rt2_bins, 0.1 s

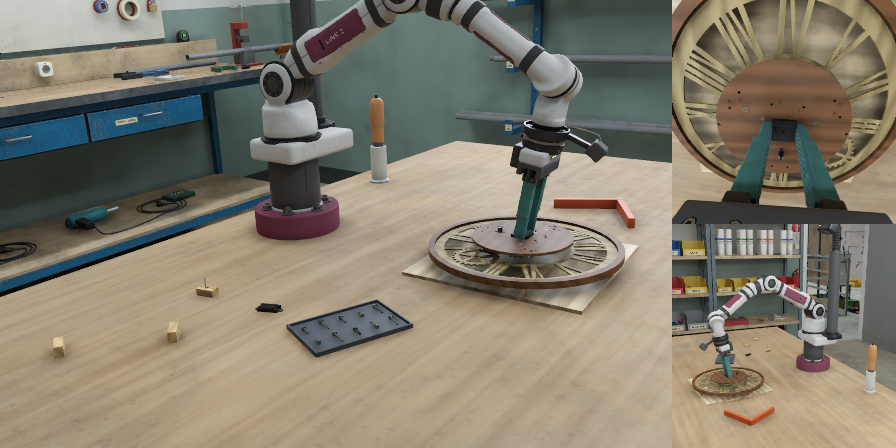R 460 71 61, -17 -2 -98, 8 -100 0, 28. Camera 939 -892 428, -65 69 -31, 74 67 -6

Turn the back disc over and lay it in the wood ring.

0 128 128 128 128 128 128 255
